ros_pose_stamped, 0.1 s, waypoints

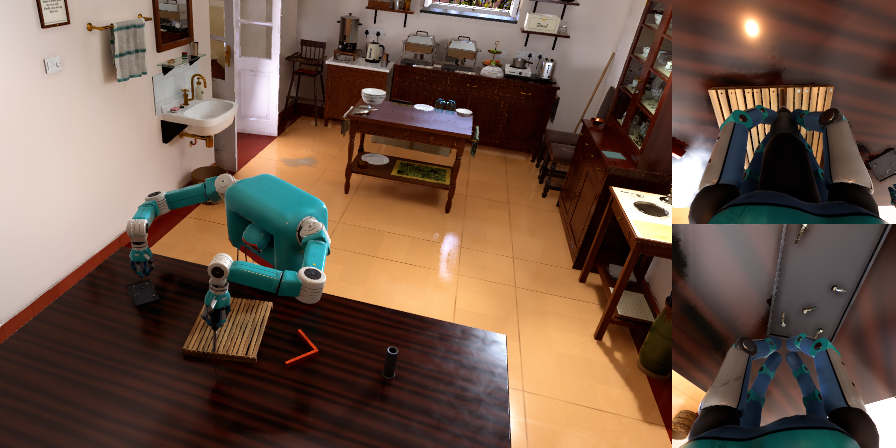R 489 -263 809, 0 1 -100, 69 -73 0, 12, tips 0 -13 123, 13 0 123, 0 12 123, -13 0 123. L 512 279 918, 11 -2 -99, 99 -11 11, 23, tips 0 20 123, 19 0 122, 0 -17 121, -17 0 122. Base. Camera 1261 1415 2069, -66 -57 -49, -69 72 8
right_pose: {position: {x: 0.4889, y: -0.2632, z: 0.8090}, orientation: {x: -0.929, y: -0.371, z: -0.003, w: 0.003}}
right_gripper: {position: 0.0119}
right_thumb: {thumb_x: 0.0000, thumb_y: -0.0129, thumb_z: 0.1235}
right_index: {index_x: 0.0126, index_y: 0.0000, index_z: 0.1231}
right_middle: {middle_x: 0.0000, middle_y: 0.0124, middle_z: 0.1234}
right_ring: {ring_x: -0.0126, ring_y: 0.0000, ring_z: 0.1232}
left_pose: {position: {x: 0.5119, y: 0.2792, z: 0.9183}, orientation: {x: 0.745, y: 0.665, z: 0.034, w: 0.045}}
left_gripper: {position: 0.0227}
left_thumb: {thumb_x: 0.0000, thumb_y: 0.0195, thumb_z: 0.1226}
left_index: {index_x: 0.0186, index_y: 0.0000, index_z: 0.1223}
left_middle: {middle_x: 0.0000, middle_y: -0.0166, middle_z: 0.1215}
left_ring: {ring_x: -0.0165, ring_y: 0.0000, ring_z: 0.1219}
base: {forward: 0.0000, left: 0.0000, turn_left: 0.000}

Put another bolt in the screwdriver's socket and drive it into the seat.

right_pose: {position: {x: 0.4895, y: -0.2420, z: 0.7940}, orientation: {x: -0.929, y: -0.371, z: -0.003, w: 0.003}}
right_gripper: {position: 0.0118}
right_thumb: {thumb_x: 0.0000, thumb_y: -0.0130, thumb_z: 0.1236}
right_index: {index_x: 0.0126, index_y: 0.0000, index_z: 0.1235}
right_middle: {middle_x: 0.0000, middle_y: 0.0119, middle_z: 0.1230}
right_ring: {ring_x: -0.0128, ring_y: 0.0000, ring_z: 0.1234}
left_pose: {position: {x: 0.5137, y: 0.2802, z: 0.9166}, orientation: {x: 0.743, y: 0.667, z: 0.038, w: 0.043}}
left_gripper: {position: 0.0081}
left_thumb: {thumb_x: -0.0010, thumb_y: -0.0035, thumb_z: 0.1086}
left_index: {index_x: -0.0134, index_y: -0.0020, index_z: 0.1003}
left_middle: {middle_x: -0.0020, middle_y: 0.0124, middle_z: 0.1015}
left_ring: {ring_x: 0.0135, ring_y: -0.0020, ring_z: 0.1009}
base: {forward: -0.0001, left: 0.0000, turn_left: 0.000}
